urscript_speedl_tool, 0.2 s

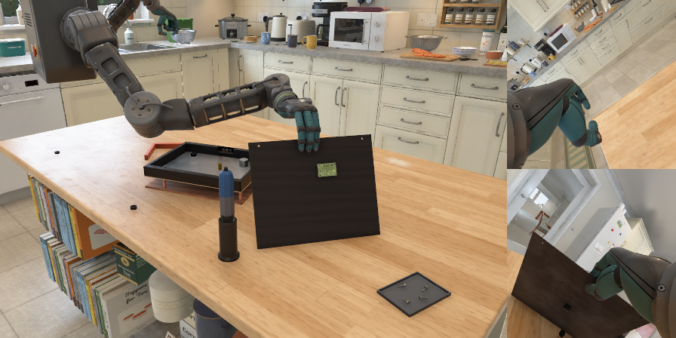R 131 320 911, 14 79 -60, 26 -61 -75, 0, tips 16 44 122, 21 55 125, 5 55 125, -13 54 123. L -387 161 1994, 0 100 0, -74 0 -67, 16, tips 17 -25 107, 17 -68 107, 6 -43 74, -10 -41 66. Base. Camera 521, 0 38 92, 100 1 0

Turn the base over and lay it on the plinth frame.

speedl(in_tool([0.010, -0.089, -0.065, 0.00, 0.00, 0.00]), a=5) # right
rq_move(255) # right
set_thumb([0.000, 0.000, 0.000]) # right
set_index([0.000, 0.000, 0.000]) # right
set_middle([0.000, 0.000, 0.000]) # right
set_ring([0.000, 0.000, 0.000]) # right
speedl(in_tool([0.000, 0.000, 0.000, 0.00, 0.00, 0.00]), a=5) # left
rq_move(213) # left
set_thumb([0.000, 0.000, 0.000]) # left
set_index([0.000, 0.000, 0.000]) # left
set_middle([0.000, 0.000, 0.000]) # left
set_ring([0.000, 0.000, 0.000]) # left
set_base([0.000, 0.000, 0.00])
